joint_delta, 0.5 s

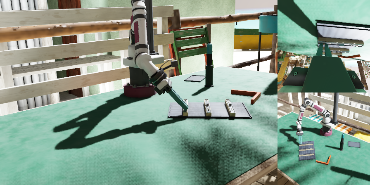R joints 34 45 116 64 47 19, 402 -85 41, 44 47 -76, -71 71 3, 6. Camera 1165 -850 396, -78 56 -26, 60 80 -5

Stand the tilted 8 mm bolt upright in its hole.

R500500500500500500501
